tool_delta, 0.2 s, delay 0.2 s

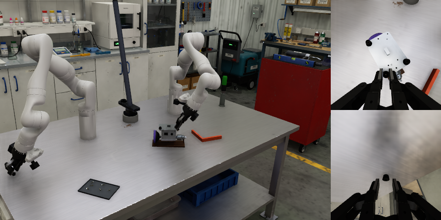R -644 768 1197, -47 87 18, -35 1 -94, 30. L 97 669 1518, -43 87 26, 51 -1 86, 13. Camera 804, 1 36 93, 100 -4 0

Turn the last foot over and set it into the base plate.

R500500507500500500500 L500500501500500500487
